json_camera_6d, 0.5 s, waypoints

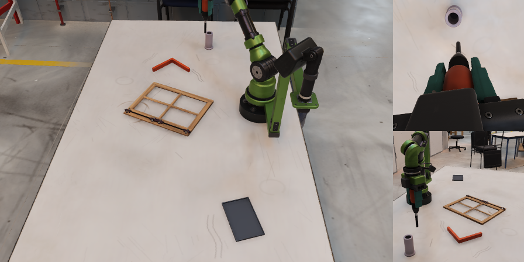R 44 -579 1784, 0 72 69, 89 32 -33, 38. Camera 1043, -1 -72 -69
{"arm": {"position": [0.044, -0.579, 1.784], "rotation": [0.455, -0.619, 0.640, 0.890, 0.315, -0.329], "gripper": 0.038}}

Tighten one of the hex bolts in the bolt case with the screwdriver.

{"arm": {"position": [-0.031, -0.464, 1.657], "rotation": [0.020, -0.692, 0.722, 1.000, 0.010, -0.018], "gripper": 0.000}}
